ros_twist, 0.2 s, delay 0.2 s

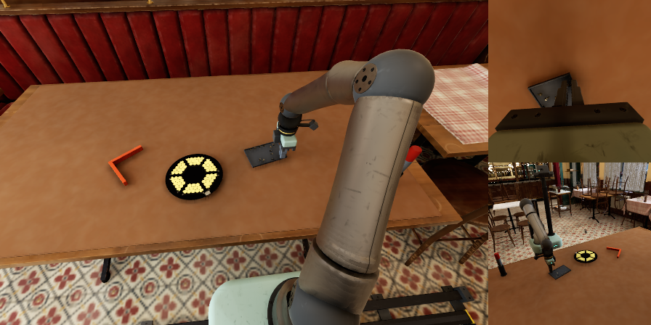R 555 -73 23, 0 0 -100, -100 2 0, 7. Base. Camera 9 141 652, 63 -7 -77, -12 -99 0

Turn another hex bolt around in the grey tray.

twist: {linear: {x: 0.000, y: 0.000, z: 0.000}, angular: {x: 0.00, y: 0.00, z: 0.00}}
gripper: {position: 0.011}
cmd_vel: {linear: {x: 0.000, y: 0.000}, angular: {z: 0.00}}
